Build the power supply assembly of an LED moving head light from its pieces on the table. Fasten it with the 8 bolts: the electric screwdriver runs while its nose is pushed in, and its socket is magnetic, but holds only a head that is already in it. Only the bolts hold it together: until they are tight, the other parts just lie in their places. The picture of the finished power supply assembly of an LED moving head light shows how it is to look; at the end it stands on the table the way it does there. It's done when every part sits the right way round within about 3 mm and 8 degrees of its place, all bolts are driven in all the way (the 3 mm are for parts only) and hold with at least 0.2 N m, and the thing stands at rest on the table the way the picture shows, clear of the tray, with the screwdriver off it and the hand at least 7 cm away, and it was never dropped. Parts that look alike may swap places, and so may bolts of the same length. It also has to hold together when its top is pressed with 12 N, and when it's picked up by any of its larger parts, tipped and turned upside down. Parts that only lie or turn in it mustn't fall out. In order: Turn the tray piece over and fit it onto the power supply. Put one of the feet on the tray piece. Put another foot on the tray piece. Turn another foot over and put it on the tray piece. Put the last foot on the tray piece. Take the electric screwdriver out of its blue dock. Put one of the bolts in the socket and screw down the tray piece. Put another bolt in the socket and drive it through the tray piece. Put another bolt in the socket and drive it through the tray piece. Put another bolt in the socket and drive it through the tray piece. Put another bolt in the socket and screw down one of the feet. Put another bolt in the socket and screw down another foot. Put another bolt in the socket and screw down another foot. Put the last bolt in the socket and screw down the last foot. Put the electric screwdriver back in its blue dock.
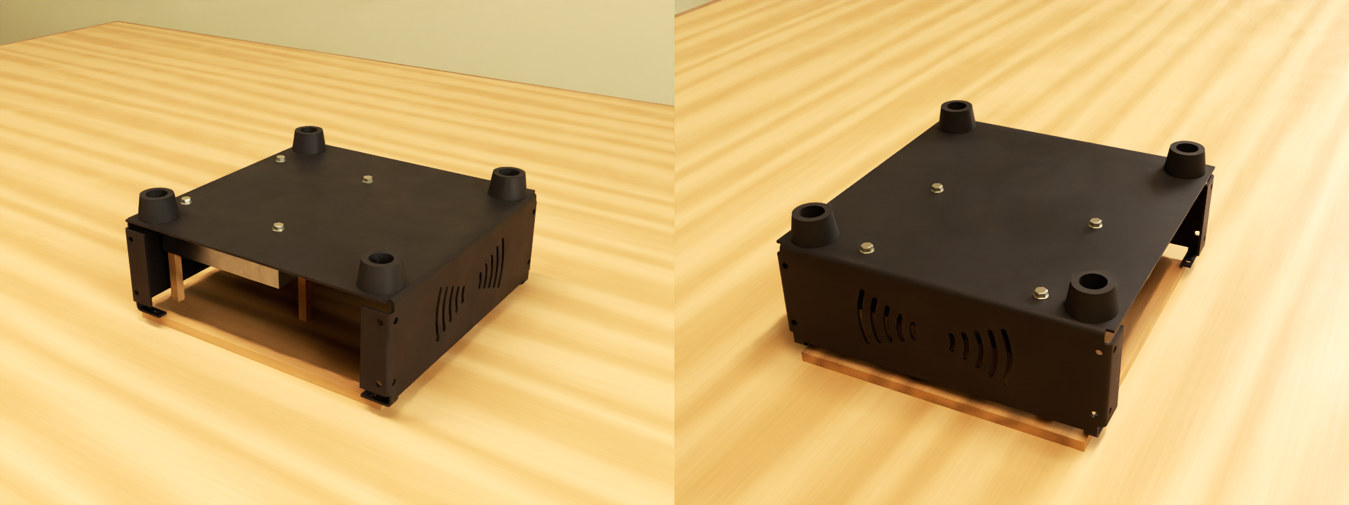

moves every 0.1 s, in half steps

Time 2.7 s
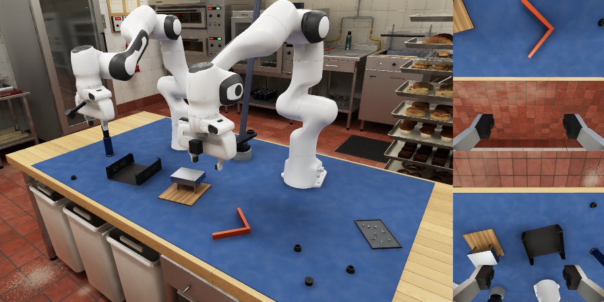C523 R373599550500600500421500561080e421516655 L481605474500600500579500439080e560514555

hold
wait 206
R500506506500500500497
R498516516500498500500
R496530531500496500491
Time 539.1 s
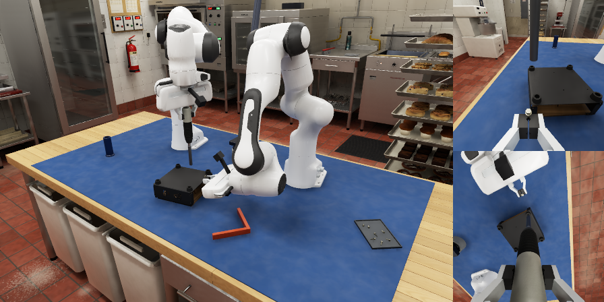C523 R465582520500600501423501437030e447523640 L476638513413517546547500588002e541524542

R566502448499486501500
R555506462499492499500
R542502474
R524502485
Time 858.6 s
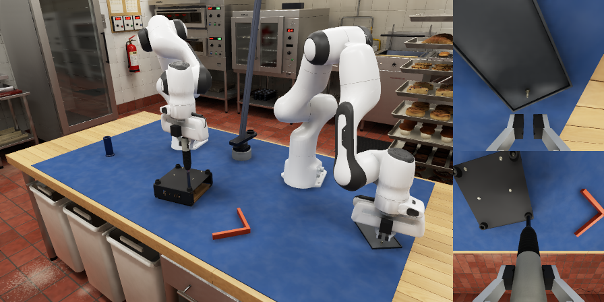C523 R459612527499600500579500439030e428524637 L617667460499600500588500452011e587527523

R499510501
hold
hold
R501510501
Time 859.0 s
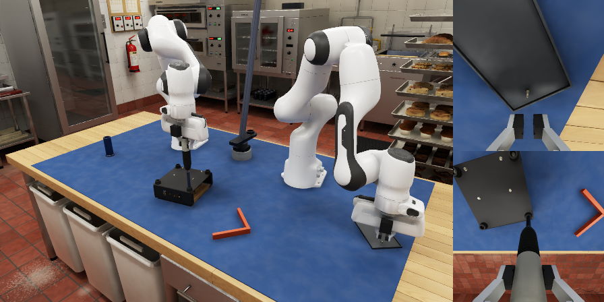C523 R459612527499600500579500439030e428524637 L617667460499600500588500452011e587527523

L501502501
L507512513500502500500
R499510501 L511520523
L514526526500504500500
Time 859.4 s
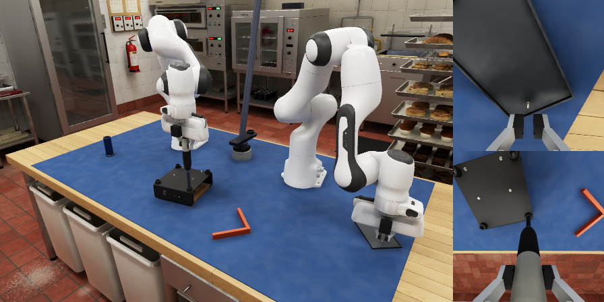C523 R459612527499600500579501439030e428524637 L619670463499600500587500451011e588527523

L509524519
L507520510
L500512503
R499510501 L499506499
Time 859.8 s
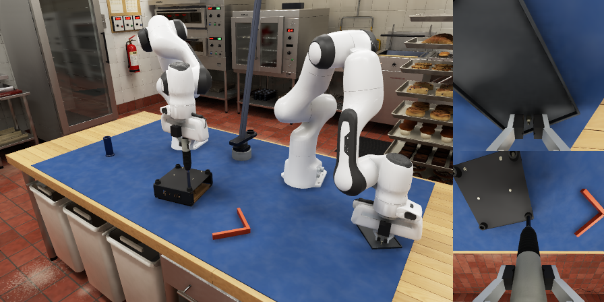C523 R459612527499600500579501439030e428524637 L620673465499600500587500450011e590529521

L500504497
L501504499
L500504500
R500510503
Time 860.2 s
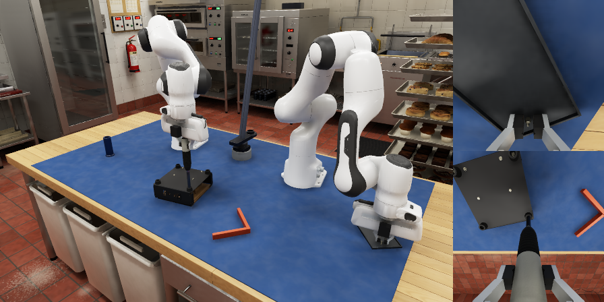C523 R459612527499600500579500439030e428524637 L620674465500600500587500450011e590530520

L500502500
L500502500500500500496
R500510500
hold
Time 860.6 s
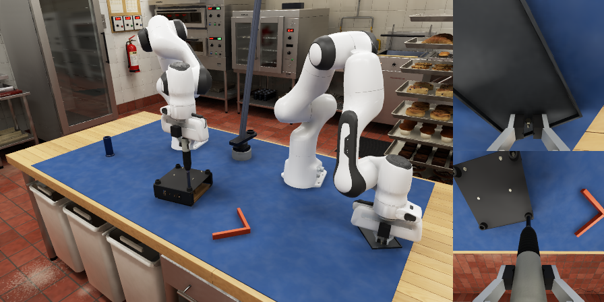C523 R459612527499600500579501439030e428524637 L620674465500600500587500450006e590530520

hold
L500500500500500500497
hold
hold
L500500506
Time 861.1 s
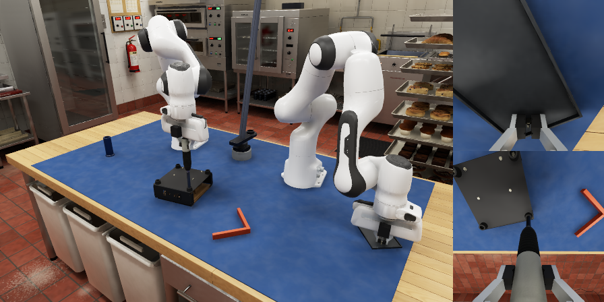C523 R459612527499600500579501439030e428524637 L620674465500600500587500450006e590530520

L500498511
L500500517
L498500518
L498502516
